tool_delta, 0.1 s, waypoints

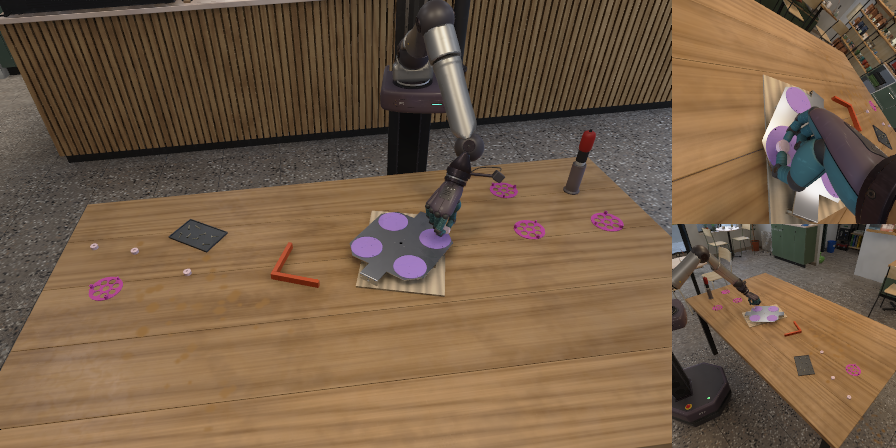R 262 831 986, 0 100 0, -64 0 -77, 7, tips 18 31 107, 18 61 108, 7 45 65, -10 42 59, -22 41 53. Base. Camera 877, -3 62 78, 100 4 0

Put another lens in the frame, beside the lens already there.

R499501507500500499497t501501499i501496499m500500500r500500500l500500500
